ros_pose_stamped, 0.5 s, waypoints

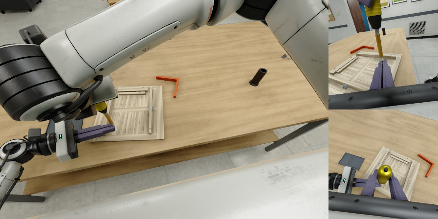R 424 122 237, 61 11 -79, 18 -98 -1, 32. L 416 132 80, 25 -93 -27, -97 -26 0, 2. Base. Head -12 55. Camera 141 -15 540, 56 -12 -82, -21 -98 0
right_pose: {position: {x: 0.4241, y: 0.1223, z: 0.2373}, orientation: {x: -0.941, y: -0.083, z: -0.325, w: 0.032}}
right_gripper: {position: 0.0323}
left_pose: {position: {x: 0.4157, y: 0.1318, z: 0.0803}, orientation: {x: 0.631, y: -0.485, z: 0.482, w: 0.368}}
left_gripper: {position: 0.0017}
base: {forward: 0.0000, left: 0.0000, turn_left: 0.000}
head: {pan: -0.210, tilt: 0.959}

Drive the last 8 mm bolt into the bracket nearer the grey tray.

right_pose: {position: {x: 0.4226, y: 0.1211, z: 0.2289}, orientation: {x: -0.941, y: -0.083, z: -0.326, w: 0.032}}
right_gripper: {position: 0.0000}
left_pose: {position: {x: 0.4157, y: 0.1320, z: 0.0809}, orientation: {x: 0.631, y: -0.485, z: 0.481, w: 0.368}}
left_gripper: {position: 0.0000}
